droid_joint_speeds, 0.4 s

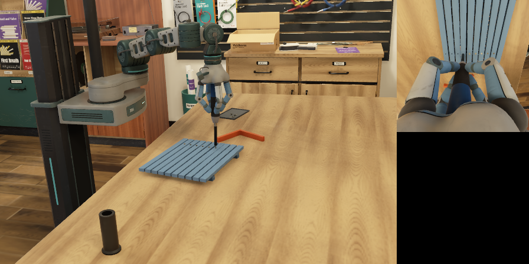R joints -67 107 67 22 -69 91 -96, 548 -120 936, 0 -2 -100, -56 83 -2, 24, tips 0 -22 155, 20 0 155, 0 21 155, -21 0 155. Torso joints 577. Base. Camera 994 -1666 1400, -30 90 -32, 95 30 -5

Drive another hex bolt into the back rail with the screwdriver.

[-0.01, 0.01, 0.03, -0.03, 0.00, 0.00, 0.00, 0.94, 0.000, 0.000, 0.000, 0.000, 0.000, 0.000, 0.000, 0.000, 0.000, 0.000, 0.000, 0.000, 0.000, 0.000, 0.000, 0.000]
